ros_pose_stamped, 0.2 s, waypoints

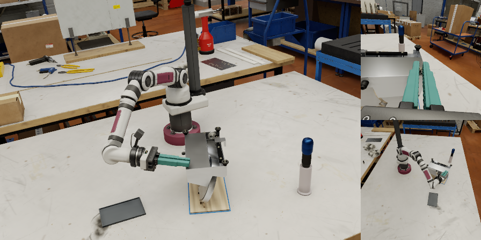R 486 -164 194, 52 85 -13, 85 -52 0, 6. Camera 1382 -471 818, -85 29 -45, 37 92 -10
pose: {position: {x: 0.4864, y: -0.1641, z: 0.1944}, orientation: {x: -0.655, y: -0.368, z: -0.576, w: 0.323}}
gripper: {position: 0.0060}

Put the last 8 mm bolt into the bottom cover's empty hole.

pose: {position: {x: 0.4864, y: -0.1646, z: 0.1959}, orientation: {x: -0.656, y: -0.369, z: -0.575, w: 0.322}}
gripper: {position: 0.0000}
